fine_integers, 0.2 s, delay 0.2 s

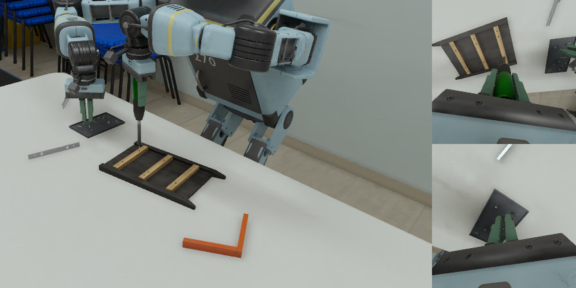R 460 -226 803, -1 0 -100, 72 -70 0, 8. L 456 4 943, 0 0 -100, -34 -94 0, 31. Base. Camera 1222 830 1461, -70 -51 -50, -62 78 8
45954,-22552,80315,-28950,-12197,118,757,45641,437,94348,-30910,5387,8,3101,0,0,0

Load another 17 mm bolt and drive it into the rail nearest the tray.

45942,-22554,80321,-28950,-12200,118,879,45556,363,93542,-30917,5382,15,0,0,1,0
